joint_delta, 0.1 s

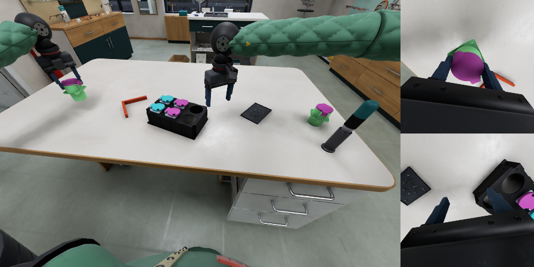R joints 106 31 -98 114 -77 84 -133, 653 0 136, 0 0 -100, -56 83 0, 84. L joints 77 78 -63 96 88 -104 68, 697 669 142, 1 1 -100, 79 -62 0, 63. Torso joints 465. Base. Camera 141 14 465, 69 8 -72, 12 -99 0

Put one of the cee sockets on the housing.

R508550489513500503557500 L517487486537513492402490 T501 B500500500
